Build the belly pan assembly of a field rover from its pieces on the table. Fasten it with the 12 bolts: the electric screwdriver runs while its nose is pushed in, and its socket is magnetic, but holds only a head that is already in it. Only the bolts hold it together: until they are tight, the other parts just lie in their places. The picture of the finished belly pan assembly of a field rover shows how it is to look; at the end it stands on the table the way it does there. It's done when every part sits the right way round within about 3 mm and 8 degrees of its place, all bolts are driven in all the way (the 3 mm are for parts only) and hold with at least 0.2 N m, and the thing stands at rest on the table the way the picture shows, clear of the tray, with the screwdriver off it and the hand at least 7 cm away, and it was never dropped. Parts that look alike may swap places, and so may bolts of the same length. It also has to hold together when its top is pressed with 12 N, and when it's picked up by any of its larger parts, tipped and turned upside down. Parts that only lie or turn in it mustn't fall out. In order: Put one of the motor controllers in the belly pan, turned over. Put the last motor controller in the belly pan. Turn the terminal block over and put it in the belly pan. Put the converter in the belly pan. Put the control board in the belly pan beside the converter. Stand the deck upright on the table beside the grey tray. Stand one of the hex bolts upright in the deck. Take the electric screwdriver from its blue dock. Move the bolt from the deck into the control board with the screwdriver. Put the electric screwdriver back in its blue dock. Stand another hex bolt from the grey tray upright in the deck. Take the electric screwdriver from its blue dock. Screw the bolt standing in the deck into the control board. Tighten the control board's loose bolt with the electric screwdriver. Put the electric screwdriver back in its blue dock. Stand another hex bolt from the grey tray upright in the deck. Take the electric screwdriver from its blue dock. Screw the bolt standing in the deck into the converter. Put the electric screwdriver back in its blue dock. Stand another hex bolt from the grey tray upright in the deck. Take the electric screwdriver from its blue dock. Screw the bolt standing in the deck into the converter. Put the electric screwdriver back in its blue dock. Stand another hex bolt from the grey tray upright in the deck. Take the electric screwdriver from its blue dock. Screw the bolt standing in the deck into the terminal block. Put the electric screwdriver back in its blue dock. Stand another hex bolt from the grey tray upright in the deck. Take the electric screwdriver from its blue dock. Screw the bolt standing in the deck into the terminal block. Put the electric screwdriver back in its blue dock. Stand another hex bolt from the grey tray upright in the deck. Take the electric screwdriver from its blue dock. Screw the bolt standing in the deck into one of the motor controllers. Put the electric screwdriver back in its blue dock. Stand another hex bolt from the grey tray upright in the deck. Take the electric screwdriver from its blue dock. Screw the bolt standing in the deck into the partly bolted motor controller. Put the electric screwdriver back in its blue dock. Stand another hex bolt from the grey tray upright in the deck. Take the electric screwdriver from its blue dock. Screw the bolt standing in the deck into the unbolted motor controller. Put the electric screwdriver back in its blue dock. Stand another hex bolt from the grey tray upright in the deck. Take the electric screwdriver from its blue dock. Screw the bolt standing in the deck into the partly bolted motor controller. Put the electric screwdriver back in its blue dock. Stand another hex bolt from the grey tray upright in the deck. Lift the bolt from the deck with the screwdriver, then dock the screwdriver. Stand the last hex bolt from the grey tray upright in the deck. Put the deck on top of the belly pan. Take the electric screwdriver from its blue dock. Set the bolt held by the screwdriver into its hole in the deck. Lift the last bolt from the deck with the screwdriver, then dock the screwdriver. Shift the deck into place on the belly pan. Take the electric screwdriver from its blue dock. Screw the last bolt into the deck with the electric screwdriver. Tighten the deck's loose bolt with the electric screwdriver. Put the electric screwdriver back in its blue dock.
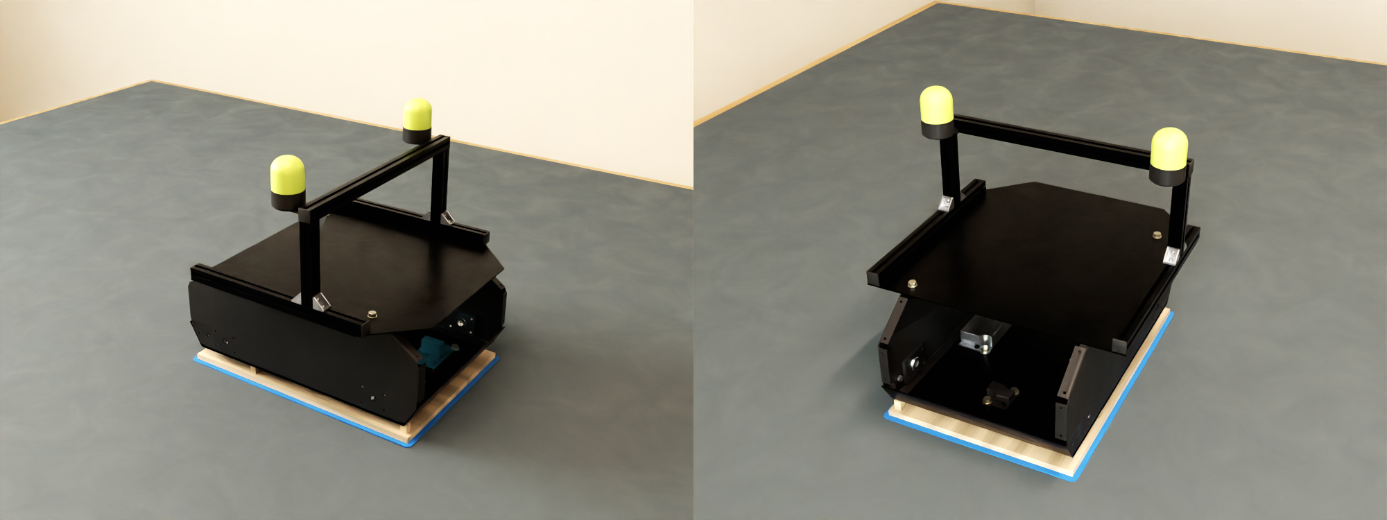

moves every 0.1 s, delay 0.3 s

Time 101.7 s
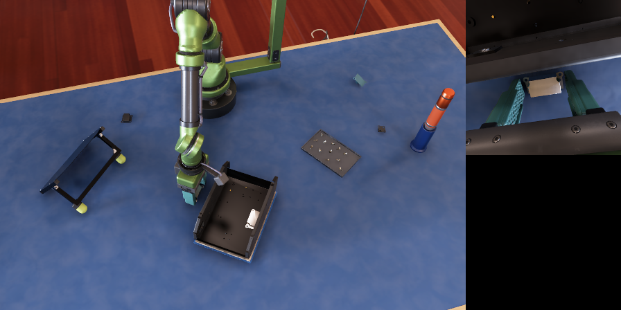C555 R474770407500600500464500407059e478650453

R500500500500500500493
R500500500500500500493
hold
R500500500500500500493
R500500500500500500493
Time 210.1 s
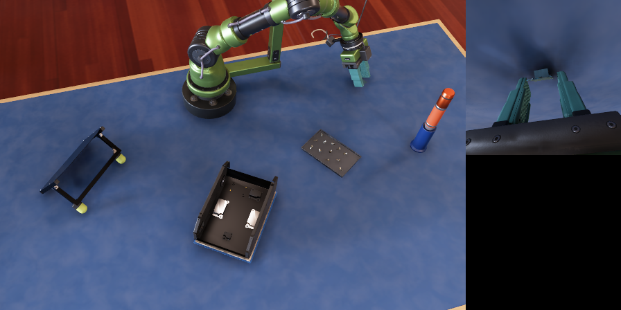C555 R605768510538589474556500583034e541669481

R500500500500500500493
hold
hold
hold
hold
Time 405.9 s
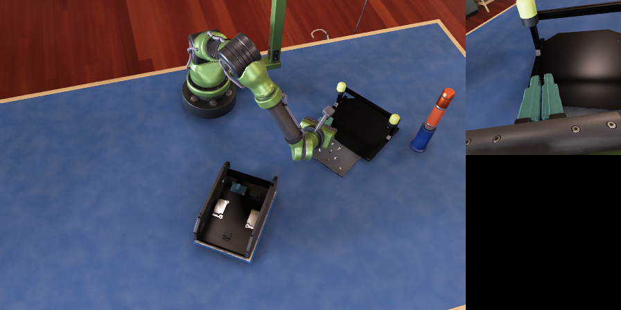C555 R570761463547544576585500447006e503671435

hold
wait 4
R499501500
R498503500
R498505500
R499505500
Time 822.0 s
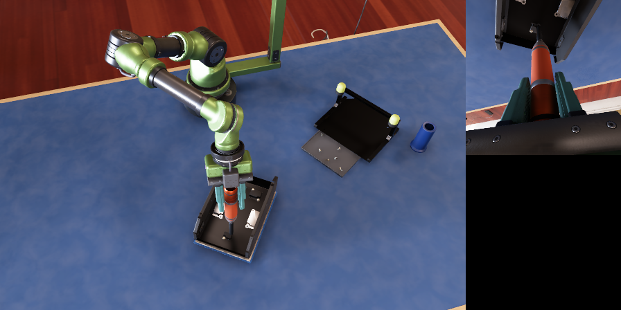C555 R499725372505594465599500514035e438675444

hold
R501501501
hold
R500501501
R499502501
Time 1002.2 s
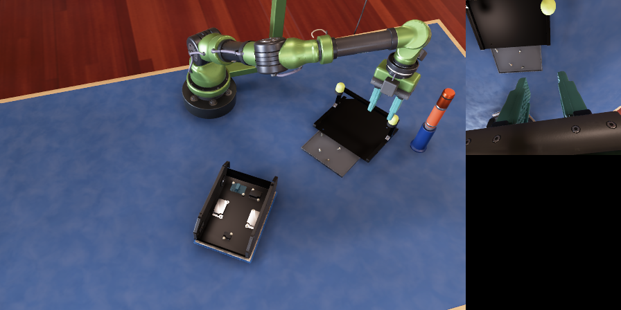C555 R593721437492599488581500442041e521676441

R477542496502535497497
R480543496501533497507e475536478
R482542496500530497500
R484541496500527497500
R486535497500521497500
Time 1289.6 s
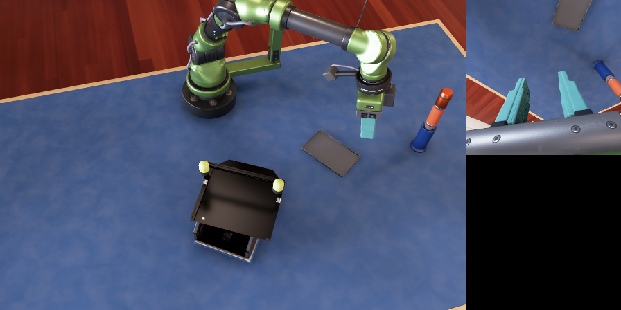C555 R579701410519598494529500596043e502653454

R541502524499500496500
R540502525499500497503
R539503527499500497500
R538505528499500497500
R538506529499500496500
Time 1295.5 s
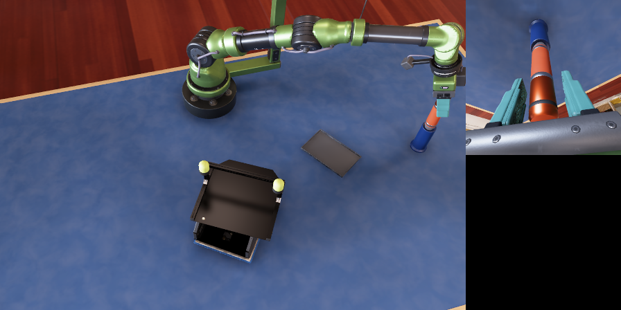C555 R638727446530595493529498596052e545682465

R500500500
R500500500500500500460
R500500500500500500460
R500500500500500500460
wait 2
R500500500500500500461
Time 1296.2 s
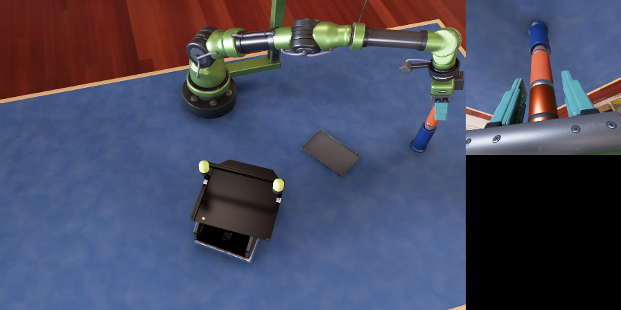C555 R638729446530595493529498596052e544682464

hold
hold
hold
hold
hold
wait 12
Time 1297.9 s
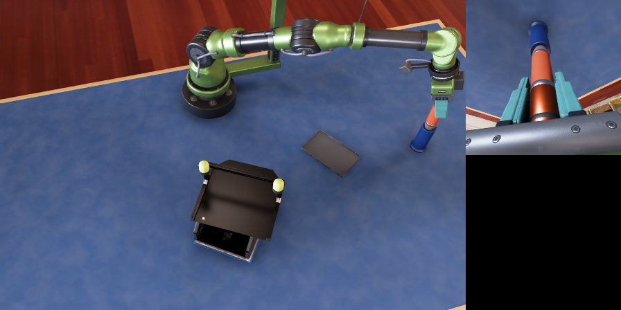C555 R638729446530595493529498596035e544682464

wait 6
R500499500
R500497500500500501500
R501493500
R501487500500500501500
R500481500499500500500
R496477502498500497500
R491476502497500495500
R488475503497500493500
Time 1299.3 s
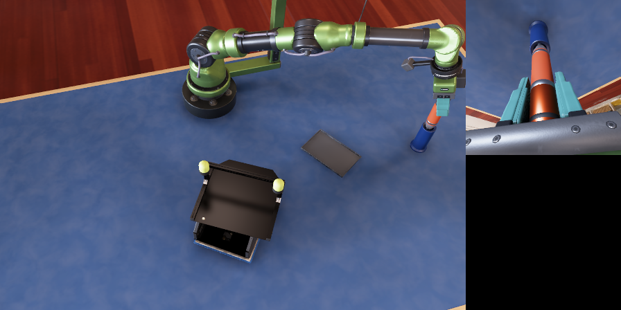C555 R638727446529595493529499596035e546684466

R487474505498500491500
R488472503499501493500
R489472499499501496500
R486476492499502499500
R479482484500505500500
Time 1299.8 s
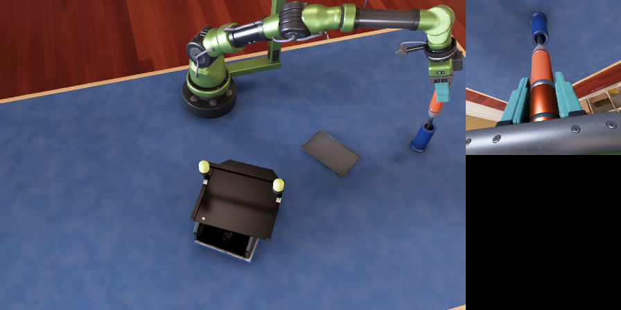C555 R633714448539591488529500596035e534669463

R470489477501507501500
R464494474501508502500
R461495473500509502500
R459495473500509502500e469484497
R458497474501509502500
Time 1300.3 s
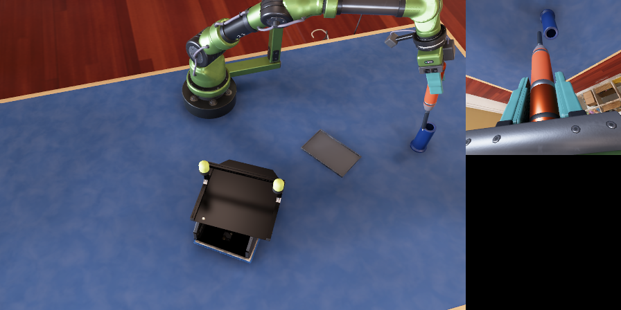C555 R623703442541590485536500593035e523659462

R457498475501510502500
R456497476501510502500
R456496476501509502500
R456497478501509502500
R456498480501509502500
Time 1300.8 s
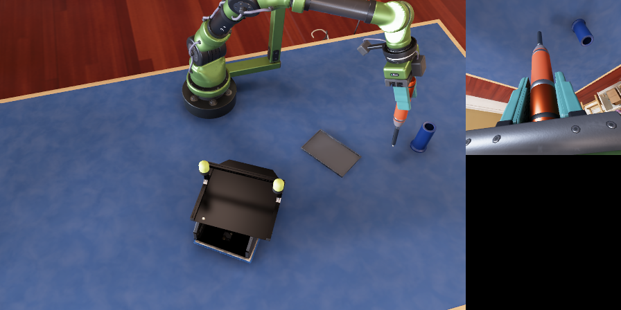C555 R600701427535592479552500586035e506650462

R454498481501509502500
R453497481502510502500
R454497482502510502500
R454497484501510502500
R453497486501510502500
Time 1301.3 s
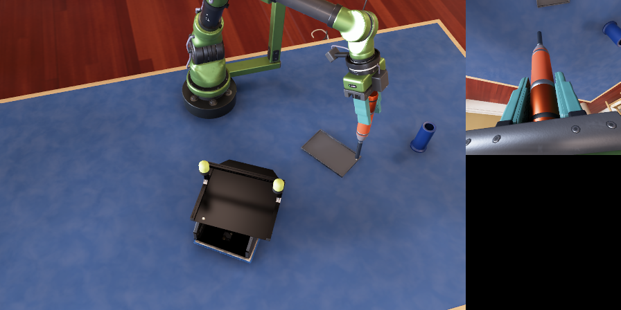C555 R578700416528593476564500577035e493644469

R452497487501510501500
R451497487502510501500
R451497488502511502500
R452496491502511502500
R454496494502510501500
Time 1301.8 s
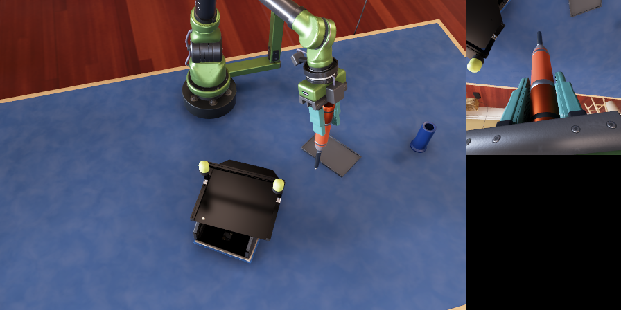C555 R549699407520594474579500561035e486640480

R460500495501508501500
R470504496501507501500
R482506498
R492506499
R497503500500501501500
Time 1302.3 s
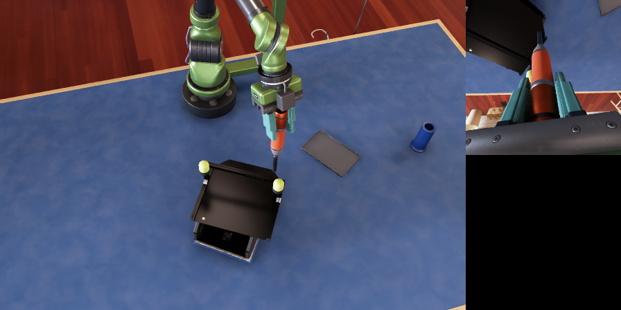C555 R524698402514596474589500546035e484639488

hold
R501499500500500500500
hold
R500499500
hold
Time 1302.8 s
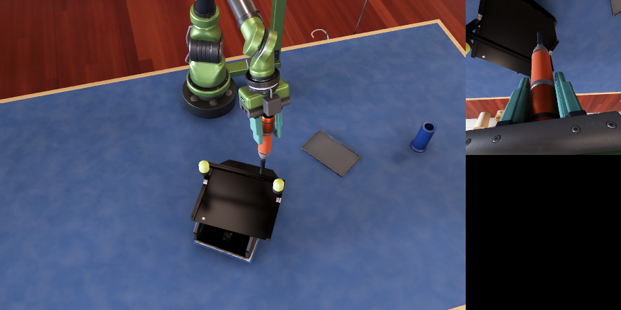C555 R519701402511596474591500542035e484639489

hold
hold
hold
hold
hold
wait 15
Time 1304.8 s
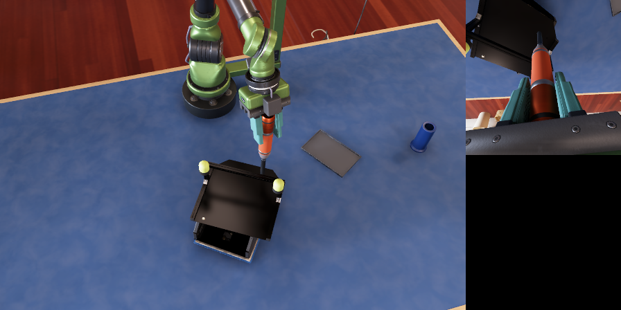C555 R519701402512596474591500542035e484639489

hold
hold
hold
hold
hold
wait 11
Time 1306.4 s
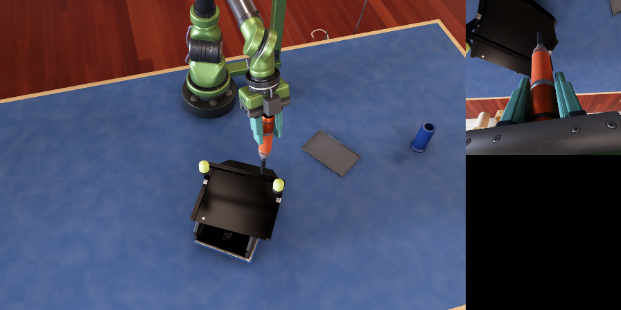C555 R519701402512596474591500542035e484639489

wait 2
R502499499
R505499497
R509500495
R510500493
R510501493
R509501494
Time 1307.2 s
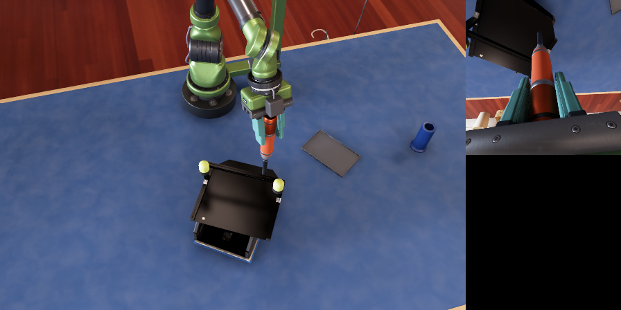C555 R520701401512596474591500542035e484639487

R507502495
R505503496
R502504498
R501505499
R500504500
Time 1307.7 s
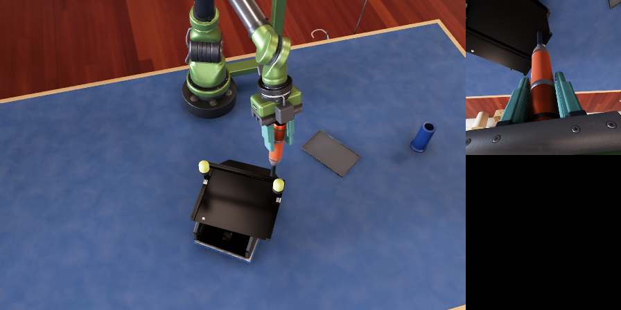C555 R525702397512596474591500542035e483640482

R500503500
R500501500
hold
hold
hold
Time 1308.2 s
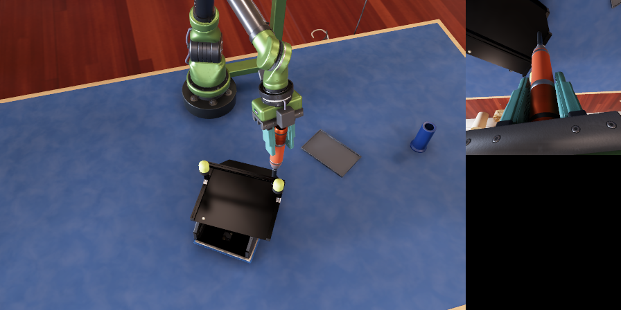C555 R526704397512596474591500542035e483640480

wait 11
R499501500
R499502500
R500502500
R500501501
hold
hold
hold
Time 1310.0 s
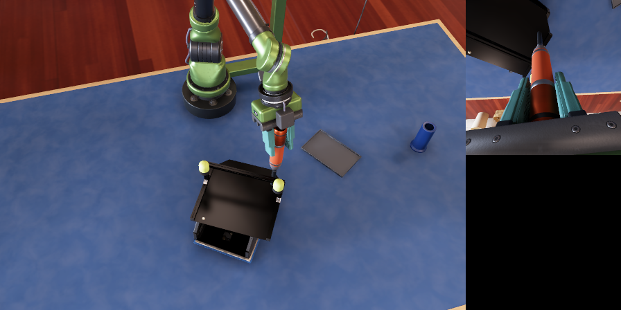C555 R525705397512596474591500542035e483640480

hold
hold
R500500500
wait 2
R499500500
hold
R499500500
R500500499
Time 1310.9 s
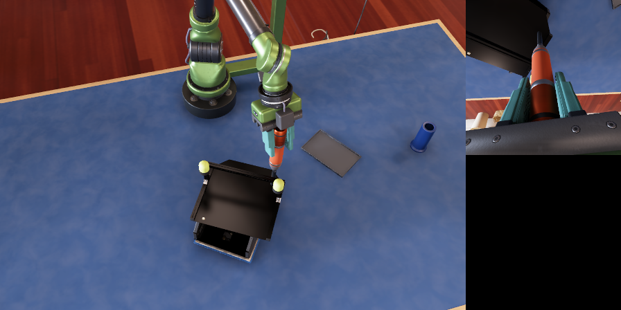C555 R525706397512596474591500542035e483640480

hold
R501501499
hold
R502501500
hold
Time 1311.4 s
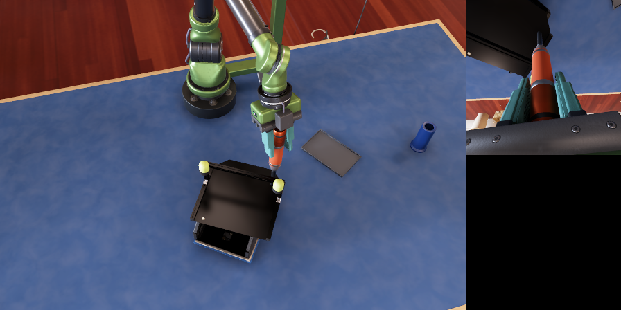C555 R525706397512596474591500542035e483640480

R500501501
hold
hold
hold
hold
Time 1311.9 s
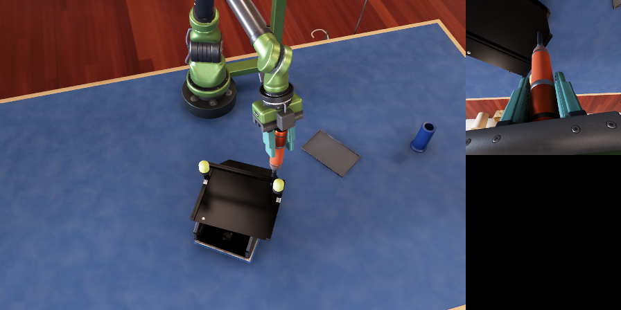C555 R526706397511596474591501542035e483640480

hold
hold
hold
hold
hold
R500503500
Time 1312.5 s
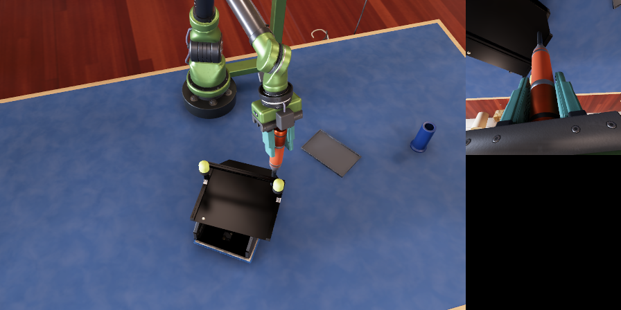C555 R525706397511596474591501542035e483640480

R500504500
R500504500
R500504500
R499504500
R499504499
R500502498
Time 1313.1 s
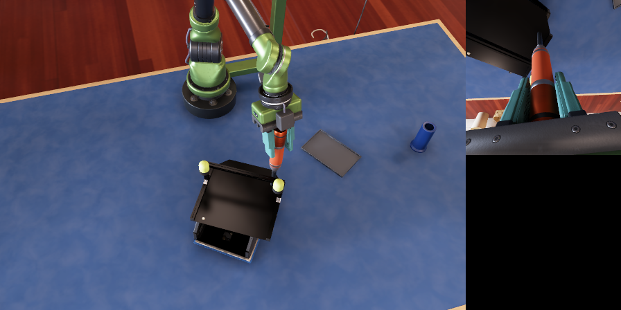C555 R525707397511596474591500542035e483640480

R501502499
hold
hold
hold
R500502500
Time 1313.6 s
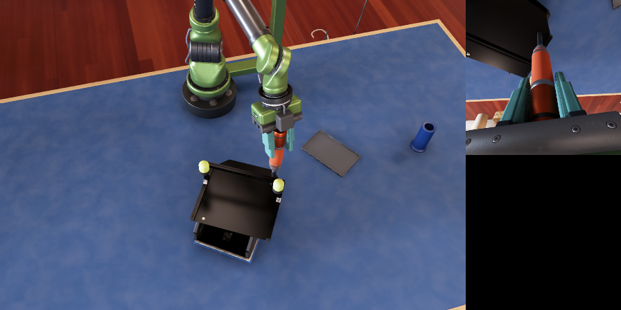C555 R525707397511596475591500542035e483640480

hold
hold
hold
R500500499
R500498499
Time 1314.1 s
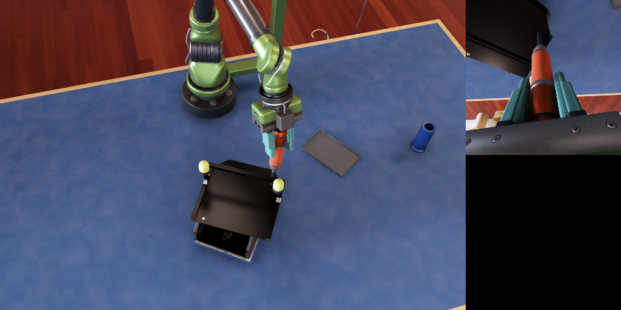C555 R525707397511596474591500542035e483640480

R500498500
hold
hold
hold
hold
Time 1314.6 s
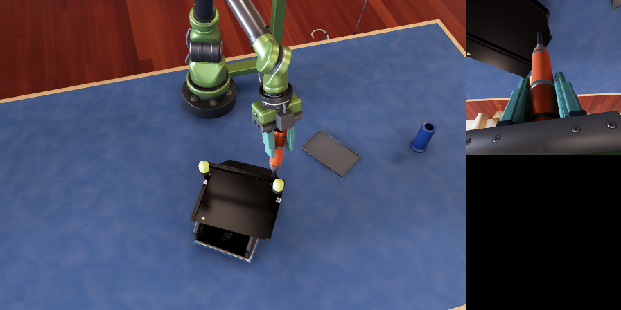C555 R525707397511596474591500542035e483640480

hold
hold
hold
R500497500
R500494500
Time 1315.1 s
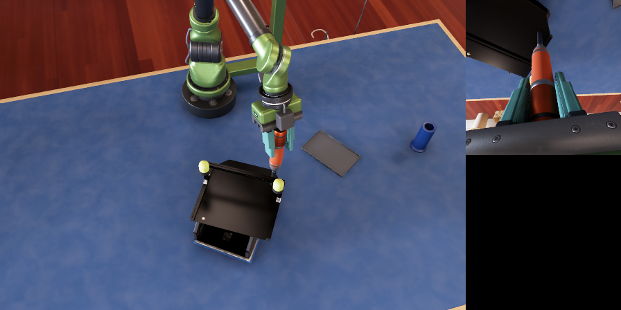C555 R525707397511596474591500542035e483640480

R500492500
hold
hold
hold
hold
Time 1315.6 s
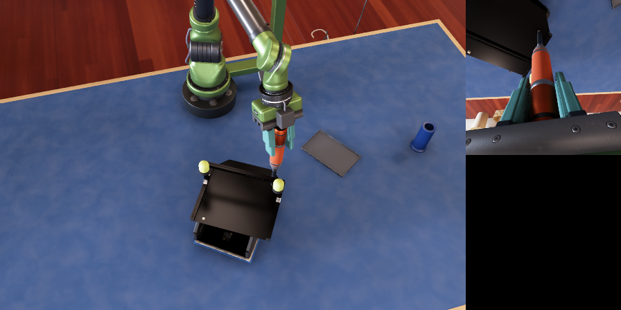C555 R526705397512596474591500542035e483640481

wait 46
R500498500
R500493500
R499487500
R498477500
R496468499
R494462497
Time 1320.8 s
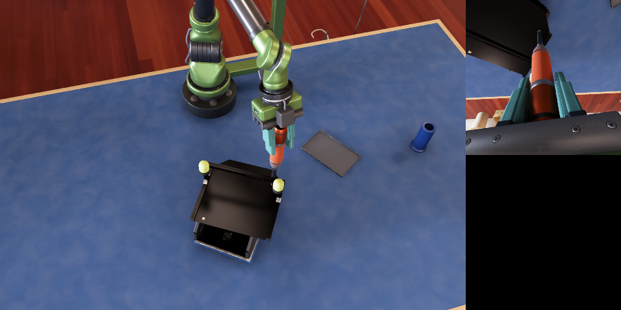C555 R525704397512596474591500542035e483640481

R490461496
R483468492
R476478487
R470489482500501500500
R465498480500502500500
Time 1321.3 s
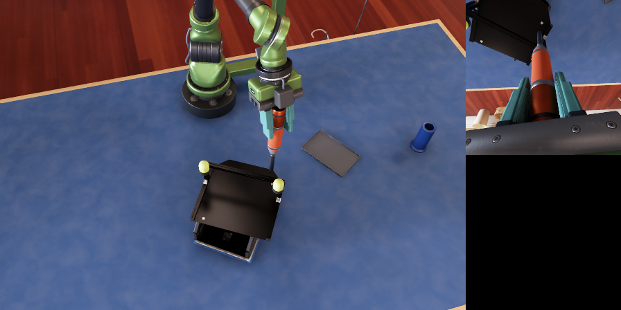C555 R522687396512596474591500542035e483640481

R463507481500506500500
R462513483499510500500
R461517486500513500500e491501497
R460520490500515500500
R461521492500516500500
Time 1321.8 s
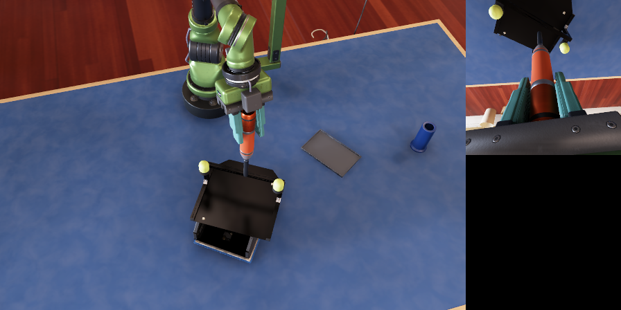C555 R506682387511596474593500538035e481641476

R464520493500516500500
R470520494500513501500
R479518496500509501500
R488514498500505500500
R495509499
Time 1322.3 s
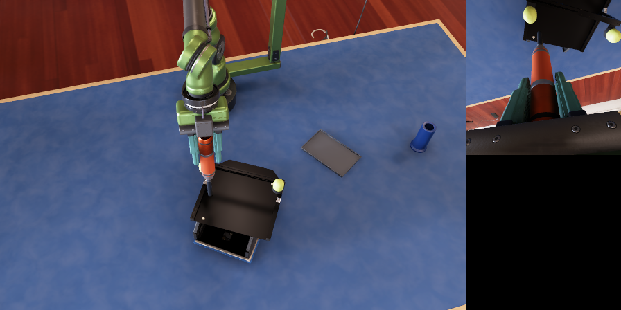C555 R484693381503596472599500510035e477641475

R499504500500501500500
hold
hold
hold
hold
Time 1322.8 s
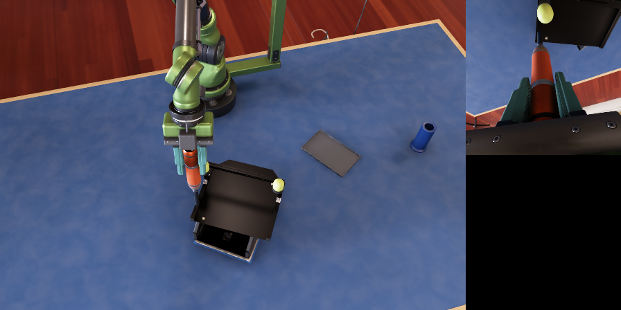C555 R478700380500596471600500501035e476642474

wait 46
R500499499
R502501495
R505504490
R507505488
R507507488
R506507490
R504506493
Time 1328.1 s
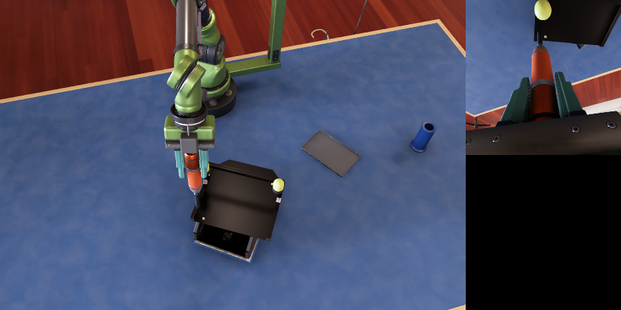C555 R479701377500596471600500501035e476642471

R502504496
R501502499
hold
hold
hold
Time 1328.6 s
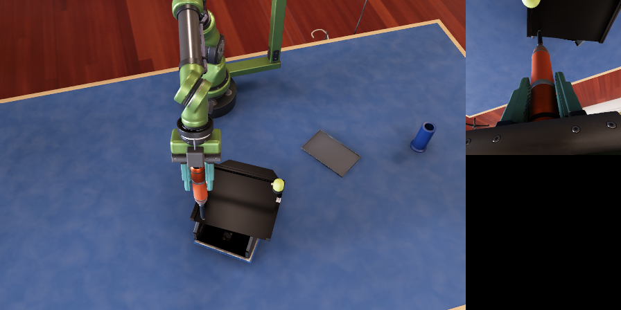C555 R482705373500596471600500501035e475644466

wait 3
R500500500
R500502500
R500504500
R500505500
R500505501
R500505501
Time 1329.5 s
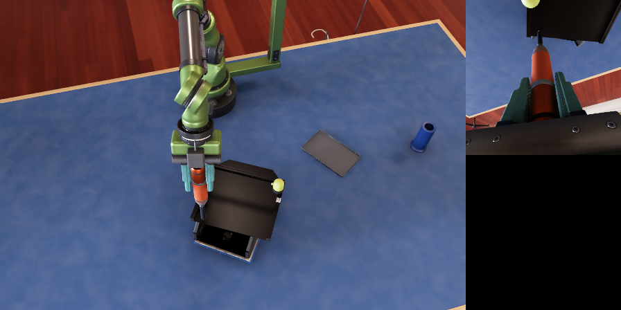C555 R482706373500596471600500501035e475644466

hold
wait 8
R500500500
R500497500
R500494500
R500489500
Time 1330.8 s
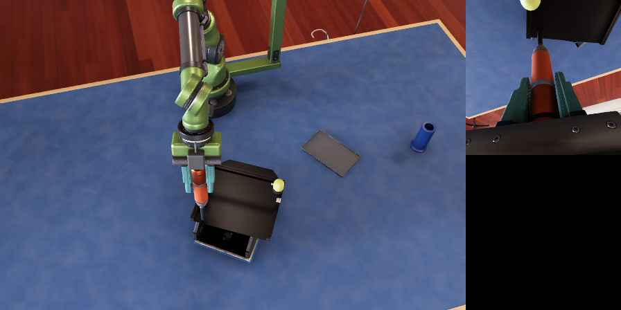C555 R482707373500596471600500501035e475644467

R498487504
R495487510
R492490514
R491494517
R493497512
